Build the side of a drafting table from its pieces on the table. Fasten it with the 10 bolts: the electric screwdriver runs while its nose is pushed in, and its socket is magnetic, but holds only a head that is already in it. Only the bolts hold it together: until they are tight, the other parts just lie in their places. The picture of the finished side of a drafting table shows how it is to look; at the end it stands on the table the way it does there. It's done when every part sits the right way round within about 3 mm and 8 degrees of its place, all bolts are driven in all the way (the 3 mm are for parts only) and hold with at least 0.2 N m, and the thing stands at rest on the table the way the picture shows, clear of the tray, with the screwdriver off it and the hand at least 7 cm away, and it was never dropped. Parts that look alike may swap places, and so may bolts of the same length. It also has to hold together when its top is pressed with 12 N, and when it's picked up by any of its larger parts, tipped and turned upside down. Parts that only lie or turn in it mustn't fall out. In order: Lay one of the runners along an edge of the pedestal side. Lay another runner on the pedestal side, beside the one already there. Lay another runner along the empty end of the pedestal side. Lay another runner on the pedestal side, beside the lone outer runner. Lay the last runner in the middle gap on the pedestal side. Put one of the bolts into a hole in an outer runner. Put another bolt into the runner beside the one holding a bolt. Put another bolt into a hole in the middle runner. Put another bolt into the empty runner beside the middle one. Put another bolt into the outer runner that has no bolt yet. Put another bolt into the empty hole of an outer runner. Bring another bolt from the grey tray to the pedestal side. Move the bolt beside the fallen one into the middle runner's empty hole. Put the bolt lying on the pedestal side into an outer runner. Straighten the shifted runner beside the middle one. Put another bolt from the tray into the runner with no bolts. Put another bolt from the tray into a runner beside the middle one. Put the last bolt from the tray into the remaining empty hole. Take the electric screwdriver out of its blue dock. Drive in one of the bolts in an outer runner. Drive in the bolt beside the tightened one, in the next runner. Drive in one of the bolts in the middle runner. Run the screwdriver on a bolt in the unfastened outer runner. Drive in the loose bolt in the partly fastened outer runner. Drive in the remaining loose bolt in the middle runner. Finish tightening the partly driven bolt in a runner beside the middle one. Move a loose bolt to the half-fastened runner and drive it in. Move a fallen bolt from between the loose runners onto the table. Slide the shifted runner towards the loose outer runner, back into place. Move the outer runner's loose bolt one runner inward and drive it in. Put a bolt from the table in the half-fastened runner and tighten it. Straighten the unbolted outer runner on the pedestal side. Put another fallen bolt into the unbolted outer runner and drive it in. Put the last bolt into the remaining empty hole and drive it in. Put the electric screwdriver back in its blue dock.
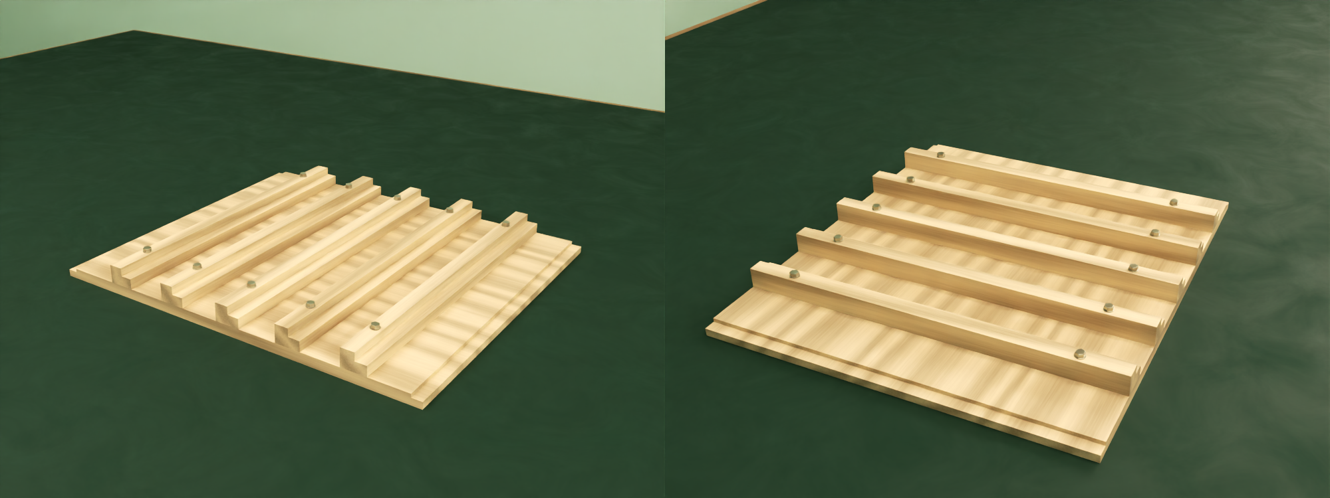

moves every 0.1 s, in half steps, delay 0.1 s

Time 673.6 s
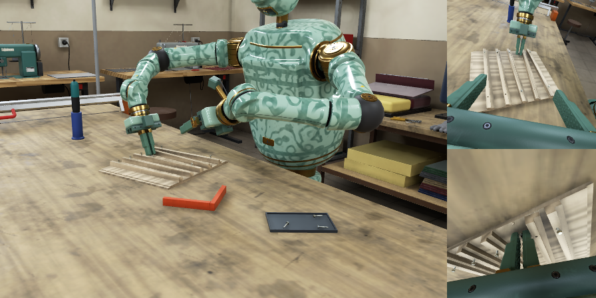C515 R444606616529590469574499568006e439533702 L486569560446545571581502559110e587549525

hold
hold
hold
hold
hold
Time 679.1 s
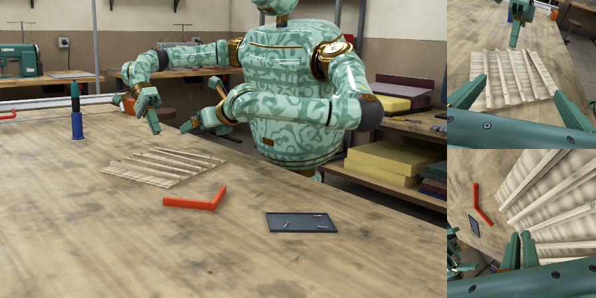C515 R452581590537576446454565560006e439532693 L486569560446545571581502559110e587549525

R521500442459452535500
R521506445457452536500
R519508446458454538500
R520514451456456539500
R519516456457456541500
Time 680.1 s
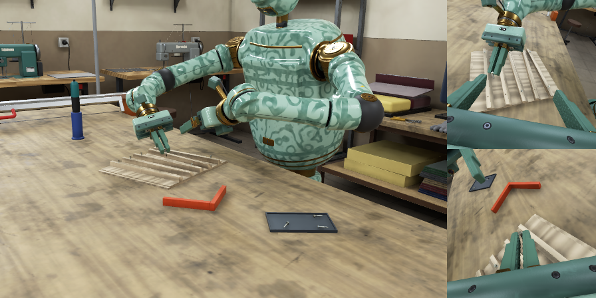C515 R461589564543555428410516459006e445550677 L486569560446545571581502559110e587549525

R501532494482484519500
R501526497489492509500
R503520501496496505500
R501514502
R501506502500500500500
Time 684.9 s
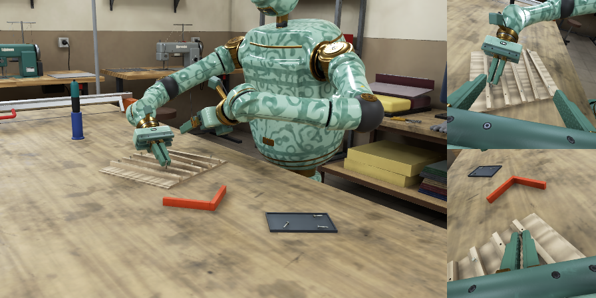C515 R461596563544552426414500449006e449558676 L486569560446545571581502559110e587549525

R512502485
R512502482
R512502482
R512502482
R508504487
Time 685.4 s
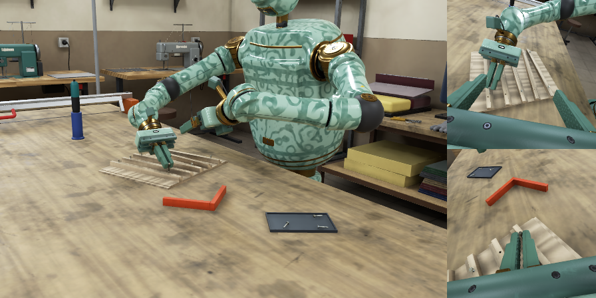C515 R464597559544552426414500449006e450558672 L486569560446545571581502559110e587549525

R506504491
R503504498
hold
R501504502
R500504500
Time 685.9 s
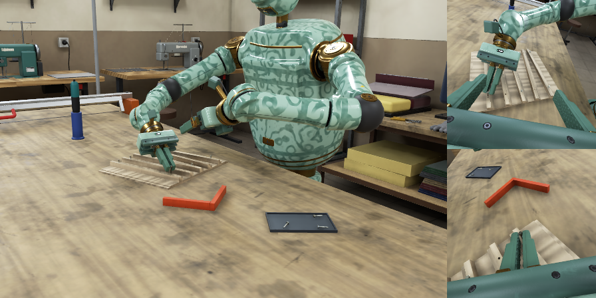C515 R465598557544552426414500449006e451559670 L486569560446545571581502559110e587549525

R500504500
hold
R501502502
hold
hold
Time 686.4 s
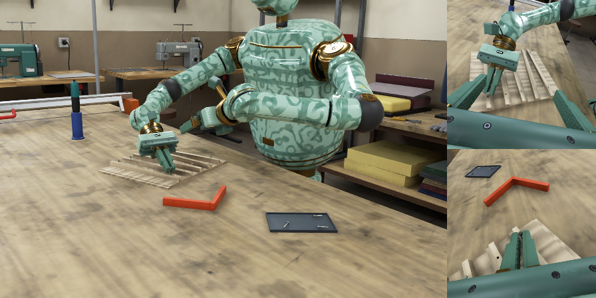C515 R465599557544552426414500449006e452559670 L486569560446545571581502559110e587549525

hold
hold
hold
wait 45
R500500500
R500502500
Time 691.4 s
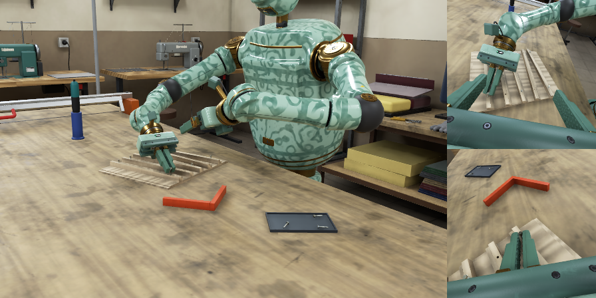C515 R465600557544552426414500449006e452559670 L486569560446545571581502559110e587549525

R501502502500500500509
hold
R501500502500500500515
R502500499500500500505
hold
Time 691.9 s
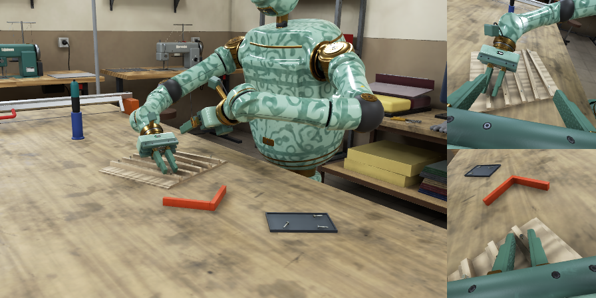C515 R465600557544552426414500449021e452559670 L486569560446545571581502559110e587549525

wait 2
R501498502
R499498503
R497496507
R495490513
R490482521
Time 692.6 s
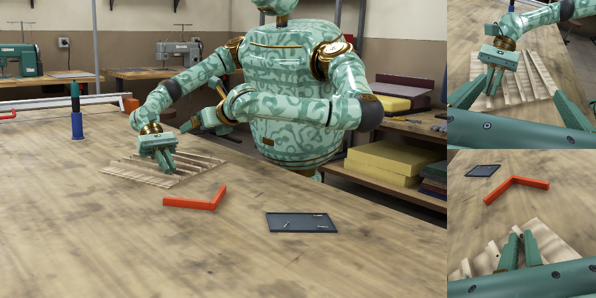C515 R465600558544552426414500449012e452559670 L486569560446545571581502559110e587549525

R486474526
R488462525502500503500
R495454521507498507504
R507450522518492519500
R518452527530488530512
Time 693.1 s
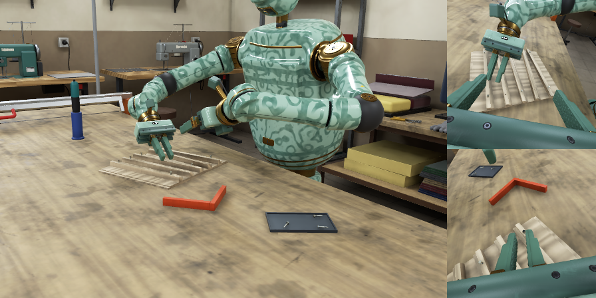C515 R462591564542556429414498448016e447554676 L486569560446545571581502559110e587549525

R533462538541486540500e479382473
R545476552547482545506
R553488565551480548500
R559496576555478545500
R559498576555478543500
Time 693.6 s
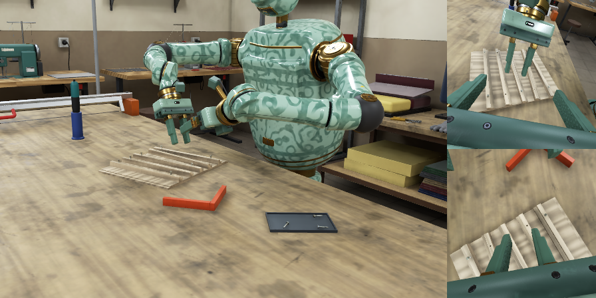C515 R472585577522590463426491434034e443526669 L486569560446545571581502559110e587549525

R555498571552478538500
R544496555541482528500
R529498536527488518500
R516498520516494509500
hold
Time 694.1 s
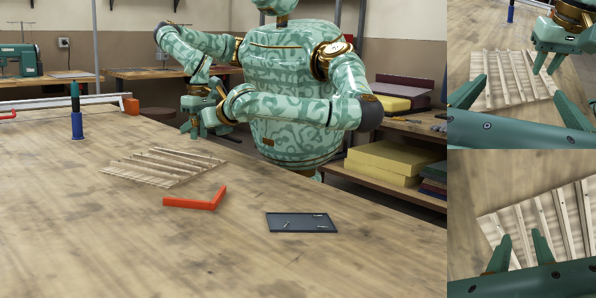C515 R483585591500600498438498421034e452508656 L487569560446545571581502559110e587549525

hold
hold
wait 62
R498504504
R493512507
R483526514
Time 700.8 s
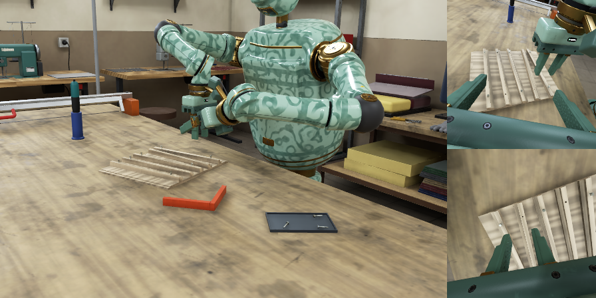C515 R483585592500600499438499421034e453508655 L487569560446545571581502559110e587549525

R475538520
R470546523
R470550523
R476548518
R485540513501500502503
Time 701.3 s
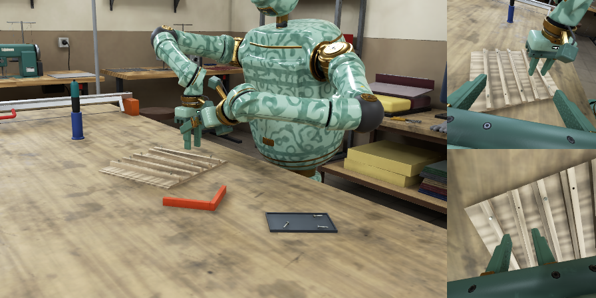C515 R476595597500600499438500421034e449514659 L486569560446545571581502559110e587549525

R491532508
R498526504498500501494
R501522502
R501518502500500500500
R500512500
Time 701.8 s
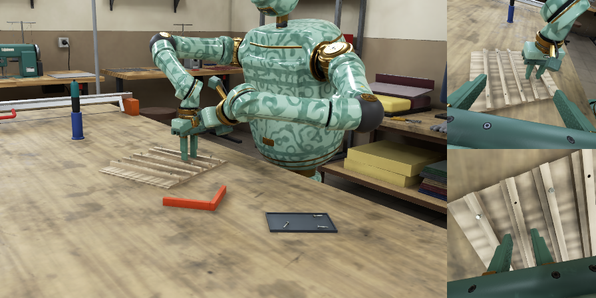C515 R474604598500600499438499421031e448519660 L486569560446545571581502559110e587549525

R500508500
R500504500
hold
hold
R501498502500500500469
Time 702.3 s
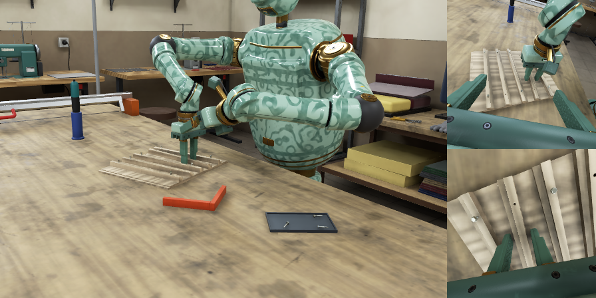C515 R474606598499600500438499421031e448520659 L486569560446545571581502559110e587549525

hold
hold
hold
hold
hold
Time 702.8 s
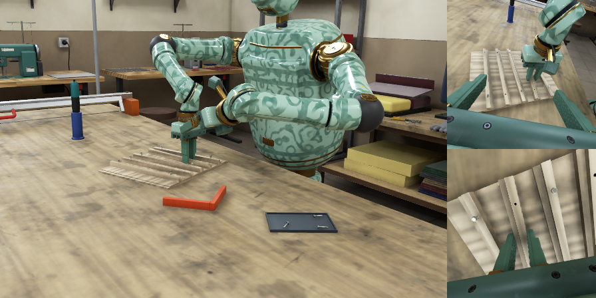C515 R474606598500600500438499421019e448520659 L486569560446545571581502559110e587549525

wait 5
R500496500
R500494500
R500490500500498500500
R500488500
R500490500500494500500
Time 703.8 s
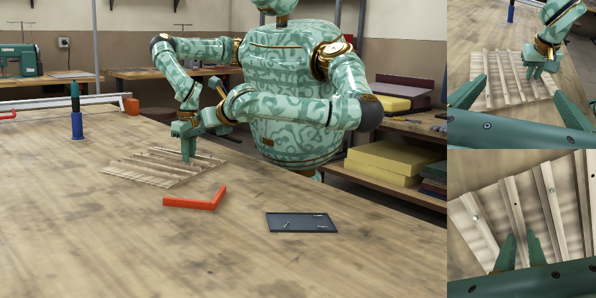C515 R474605598500600500439500421019e448520660 L486569560446545571581502559110e587549525

R499494498500490500500
R499496498500490500500
R499498498500490500500
R500500500500492500500
R500502500500494500500
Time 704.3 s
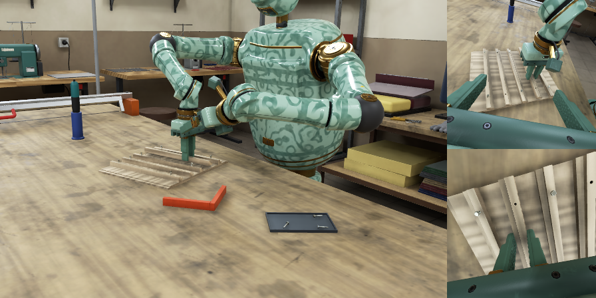C515 R474604598500600500446500416019e448518659 L486569560446545571581502559110e587549525

hold
R503502501
hold
R501500502
hold
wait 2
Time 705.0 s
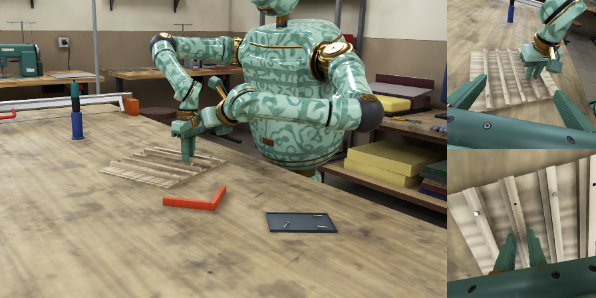C515 R474605598500600500447500415019e448519659 L486569560446545571581502559110e587549525

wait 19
R500500500501498502500
R500502500
R501504502498498501500
R501506502
R499504503
R498504501
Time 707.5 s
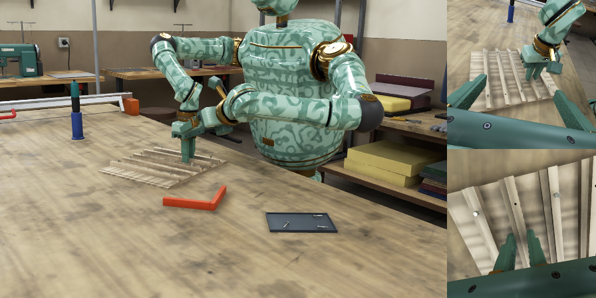C515 R474606598499600499448499414019e448519659 L486569560446545571581502559110e587549525

R500504500
R500504500
R501506502
hold
R500508500
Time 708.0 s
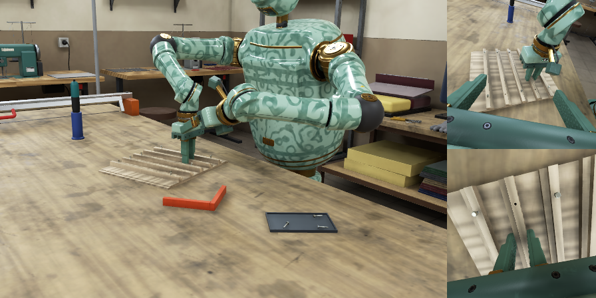C515 R474606598499600499448499415019e448520659 L487569560446545571581502559110e587549525

hold
L500500500
hold
hold
hold
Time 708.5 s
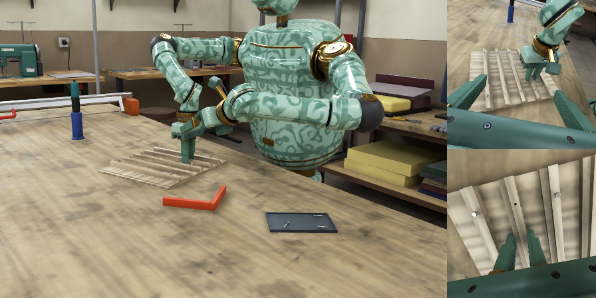C515 R474606598499600500448499415019e448520659 L487569560446545571581502559110e587549525

hold
hold
hold
hold
hold
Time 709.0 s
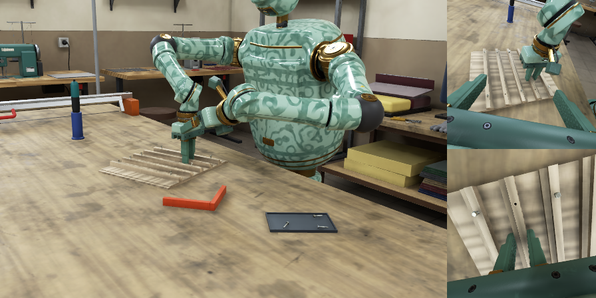C515 R474606598499600499448499415019e448520659 L487569560446545571581502559110e587549525

hold
hold
hold
hold
hold
